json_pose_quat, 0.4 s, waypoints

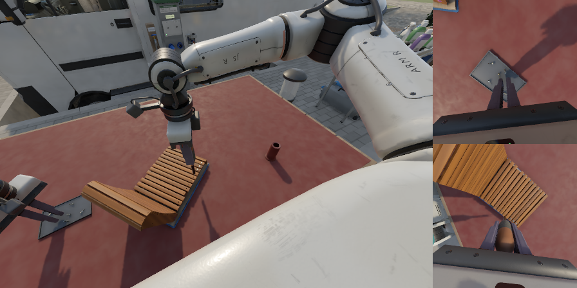R 416 -69 177, 0 -1 -100, 95 -31 0, 33. L 479 396 32, 3 4 -100, -83 56 0, 10. Base. Head -25 50. Camera 140 -33 551, 58 -27 -77, -42 -91 0
{"right": {"position": [0.416, -0.069, 0.177], "rotation": [0.002, 0.808, 0.589, -0.002], "gripper": 0.033}, "left": {"position": [0.479, 0.396, 0.032], "rotation": [0.022, -0.468, 0.884, 0.012], "gripper": 0.010}, "base": [0.000, 0.000, 0.000], "head": [-0.438, 0.872]}

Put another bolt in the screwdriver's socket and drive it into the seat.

{"right": {"position": [0.417, -0.063, 0.165], "gripper": 0.000}}
